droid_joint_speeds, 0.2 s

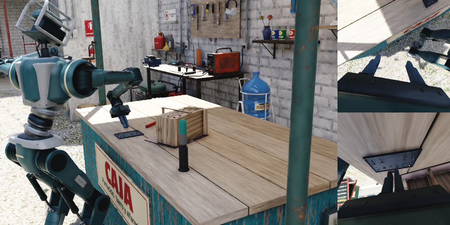R joints 86 11 -116 83 -88 104 3, 405 -148 52, -23 -62 -75, 94 -35 0, 6. L joints 106 81 -89 113 -69 88 -36, 392 324 273, 11 -32 -94, -94 -34 0, 69. Torso joints 360. Base. Camera -1024 -1475 599, 79 56 -24, 57 -82 -3

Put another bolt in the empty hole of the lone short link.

[0.39, 0.71, 0.26, 0.62, 0.13, -0.09, 0.07, 1.00, 0.00, 0.00, 0.00, 0.00, 0.00, 0.00, 0.00, 0.37, 0.000, 0.000, 0.000, 0.00]
